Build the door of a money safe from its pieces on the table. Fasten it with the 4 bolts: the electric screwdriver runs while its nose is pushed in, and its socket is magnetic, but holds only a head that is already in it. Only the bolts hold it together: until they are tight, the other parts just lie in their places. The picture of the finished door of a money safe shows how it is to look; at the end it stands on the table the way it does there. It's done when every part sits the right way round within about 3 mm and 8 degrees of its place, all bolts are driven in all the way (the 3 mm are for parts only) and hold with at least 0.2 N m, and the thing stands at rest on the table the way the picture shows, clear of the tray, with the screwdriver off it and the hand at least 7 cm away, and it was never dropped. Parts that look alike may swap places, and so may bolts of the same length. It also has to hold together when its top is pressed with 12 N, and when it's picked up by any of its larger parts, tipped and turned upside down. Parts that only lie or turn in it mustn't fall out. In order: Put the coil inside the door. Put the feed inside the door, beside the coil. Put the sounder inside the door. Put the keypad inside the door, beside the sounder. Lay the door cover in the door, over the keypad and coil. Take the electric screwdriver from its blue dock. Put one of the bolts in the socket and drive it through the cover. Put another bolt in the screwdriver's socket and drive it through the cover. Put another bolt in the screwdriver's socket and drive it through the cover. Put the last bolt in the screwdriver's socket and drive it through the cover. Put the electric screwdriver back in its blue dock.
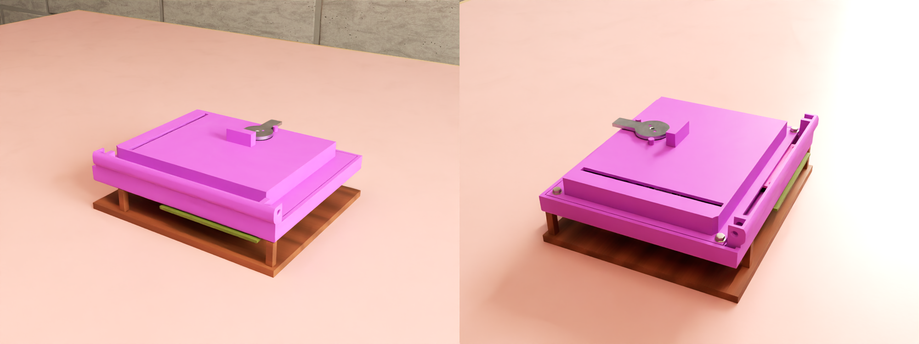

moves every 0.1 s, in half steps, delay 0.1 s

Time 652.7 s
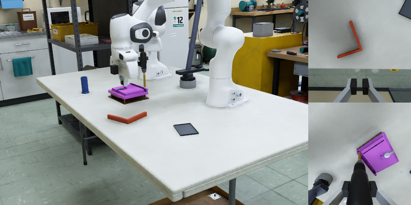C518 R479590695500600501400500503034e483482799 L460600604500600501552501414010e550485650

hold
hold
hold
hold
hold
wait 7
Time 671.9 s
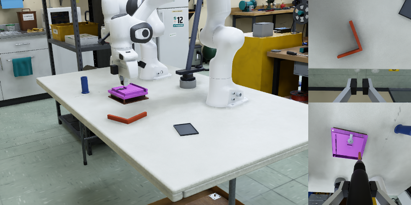C518 R441579709506599515432494573034e481481804 L460600604500600501552501414010e550485650

R408502551494548506500
R406500550494546506500
R402498553494546506500
R404500554494544506500
R406500555494540506500
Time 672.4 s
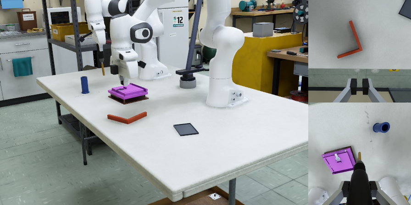C518 R416579723506600505470497595034e480480808 L460600604500600501552501414010e550485650

R408500551496536507500
R413498547496530507500
R429498539499522506500
R448498527500514504500
R469498516
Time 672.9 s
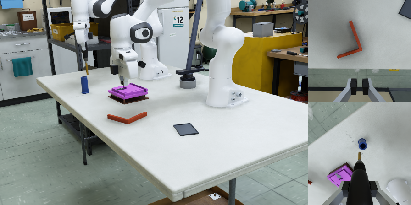C518 R393579736502600499501500600034e475481809 L461600604500600501552501414010e550485650

R484498507
R493496503
R498498503
R499498502
hold
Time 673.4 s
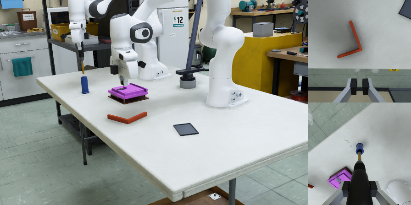C518 R389579739501600500503500600034e473481809 L460600604500600501552501414010e550485650

hold
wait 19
R500500500
R500510500
R502524501
R501540503
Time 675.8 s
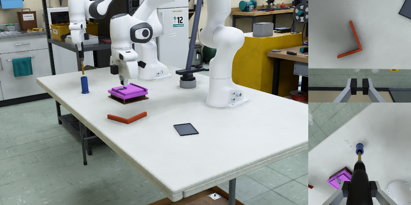C518 R389581739501600500503500600034e473481809 L460600604500600501552501414010e550485650

R499550502
R500556500
R500556500
R502556501
R502556501
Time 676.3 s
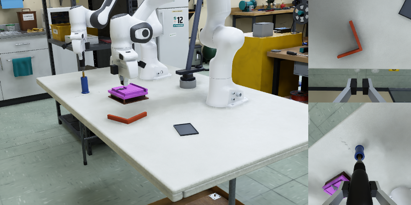C518 R389595739502600500503500600034e467483805 L460600604500600501552501414010e550485650

R500548500
R500534500
R500516500500500500500
R500504500
hold
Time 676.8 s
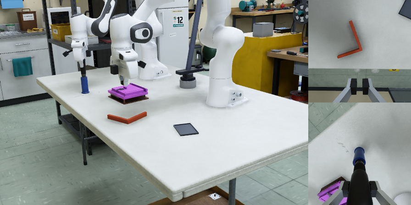C518 R389604739502600500503500600034e461485802 L460600604500600501552501414010e550485650

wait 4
R500500500
R500504500
R500508500
R500508500
R500508500
R500508500
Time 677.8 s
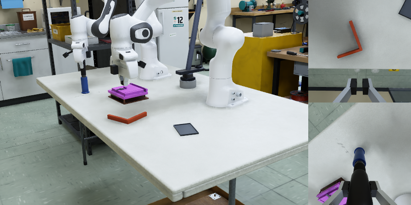C518 R389606739501600500503500600034e460485801 L460600604500600501552501414010e550485650

R500508500
R500498500
hold
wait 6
R500500500500500500520
hold
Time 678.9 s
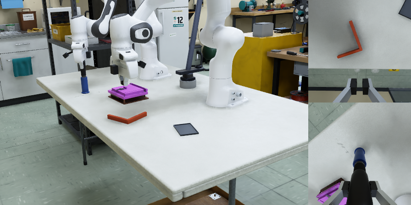C518 R389606739501600500503500600034e460485801 L460600604500600501552501414010e550485650

hold
hold
hold
hold
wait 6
R500500500500500500516
